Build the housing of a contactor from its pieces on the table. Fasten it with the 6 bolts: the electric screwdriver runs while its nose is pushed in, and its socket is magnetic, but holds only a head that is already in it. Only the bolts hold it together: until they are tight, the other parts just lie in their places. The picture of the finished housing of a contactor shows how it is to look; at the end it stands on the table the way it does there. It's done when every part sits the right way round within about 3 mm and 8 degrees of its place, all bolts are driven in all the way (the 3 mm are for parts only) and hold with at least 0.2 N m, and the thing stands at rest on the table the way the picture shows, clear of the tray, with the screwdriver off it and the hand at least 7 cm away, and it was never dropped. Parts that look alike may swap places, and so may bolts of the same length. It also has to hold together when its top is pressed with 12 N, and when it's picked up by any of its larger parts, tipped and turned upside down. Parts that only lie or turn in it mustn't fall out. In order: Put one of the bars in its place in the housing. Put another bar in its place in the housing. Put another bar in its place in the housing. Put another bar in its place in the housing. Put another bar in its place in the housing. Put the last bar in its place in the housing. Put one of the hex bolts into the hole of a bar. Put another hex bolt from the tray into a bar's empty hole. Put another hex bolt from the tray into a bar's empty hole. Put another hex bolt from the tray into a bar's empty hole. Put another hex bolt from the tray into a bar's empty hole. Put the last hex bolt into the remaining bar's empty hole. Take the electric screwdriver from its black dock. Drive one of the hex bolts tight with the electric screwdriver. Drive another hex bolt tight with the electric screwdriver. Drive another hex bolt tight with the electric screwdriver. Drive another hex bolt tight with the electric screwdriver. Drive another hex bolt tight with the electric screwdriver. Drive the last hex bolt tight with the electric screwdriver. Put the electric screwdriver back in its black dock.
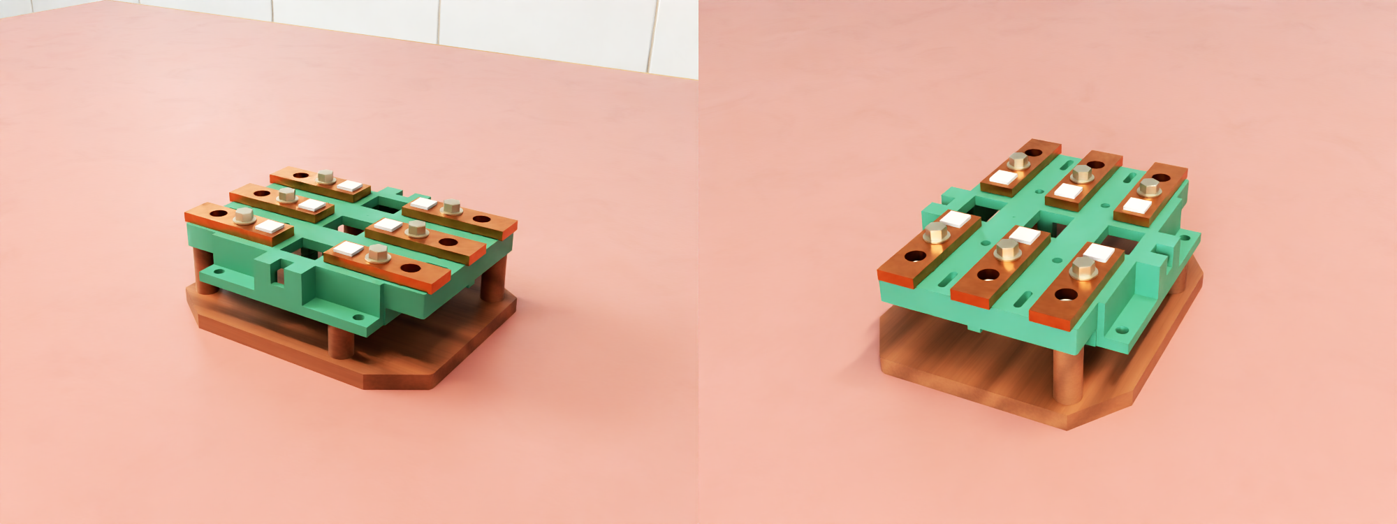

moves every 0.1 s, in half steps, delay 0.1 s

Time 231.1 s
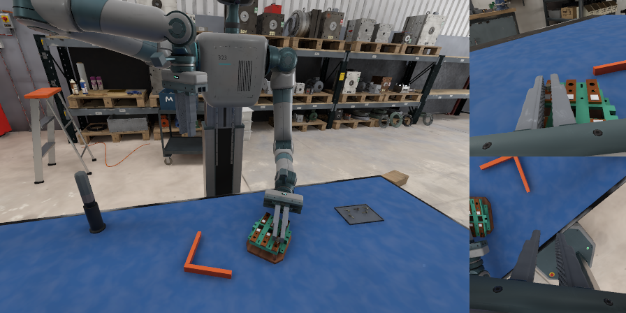C526 R470557400501600500418501557024e386480406 L539621362473518405404500527011e572613510

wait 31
L501502502
Le490502500
L501502502502500499514
L501502502502500499509
hold
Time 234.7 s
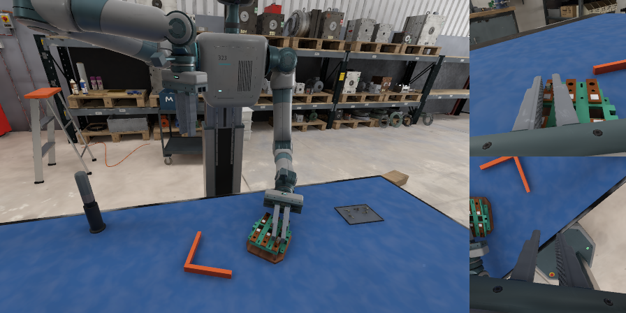C526 R470557400501600500418501557024e386480406 L539622362473520406404500528025e572613510

L501496502500500500500
hold
L501494502
L501488502
L505474503503498503500e475502500
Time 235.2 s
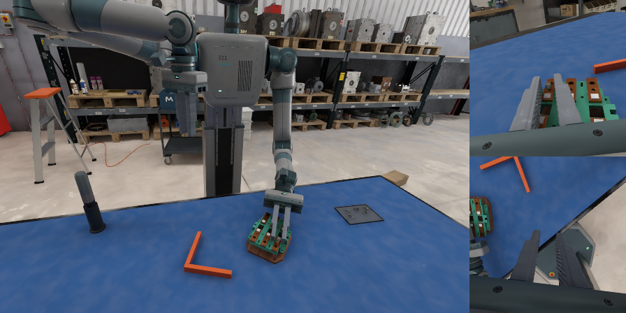C526 R470557400501600500418501557024e386480406 L539622362473520406404500528020e571613510

L513458507510496509500e454502501
L531446516520494517500e431504497
L557442526535490527503
L583450539547484536500
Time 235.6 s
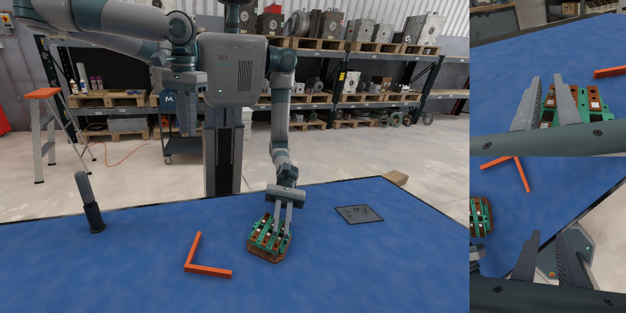C526 R470557400501600500418501557024e386480406 L541617362474523406404495526020e565613510

L608464553554478542503
L623478561559472543500
L632488565561468544504
L634496566562462542500
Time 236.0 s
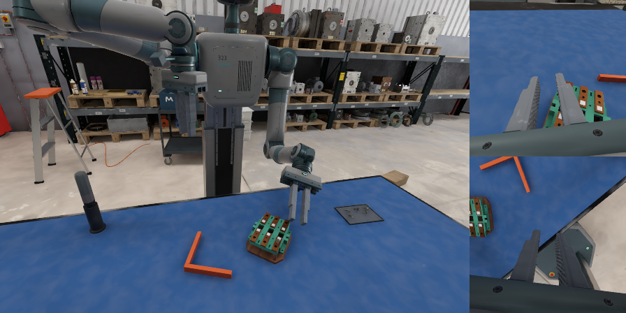C526 R470557400501600500418501557024e386480406 L556610369476543413406469512026e560613507

L633502563562458540500
L633506563561456538500
L632506565562454534506e591476438
L636508568560450531500e630470458
